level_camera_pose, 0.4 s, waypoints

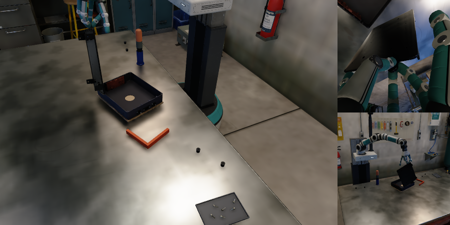R -298 382 971, -16 96 -25, -80 -27 -53, 5, tips 0 -6 145, 89 -29 145, 6 11 145, -9 9 145, -89 -29 145. Base. Camera 773, 2 65 76, 100 -2 0
R426596493484596475420473447005t500500500i500500500m500500500r500500500l500500500 B500500500

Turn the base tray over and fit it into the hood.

R426591493484596476420473447003t502520485m496482489r504485490l501500500
